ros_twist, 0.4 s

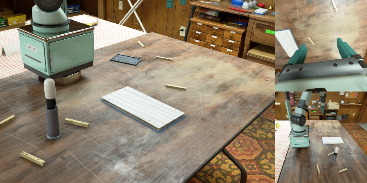R 322 420 343, 0 1 -100, 0 100 1, 94. Camera 1155 -823 655, -57 68 -46, 75 66 5

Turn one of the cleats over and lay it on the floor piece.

twist: {linear: {x: 0.076, y: -0.072, z: -0.142}, angular: {x: 0.34, y: -0.03, z: 0.20}}
gripper: {position: 0.082}
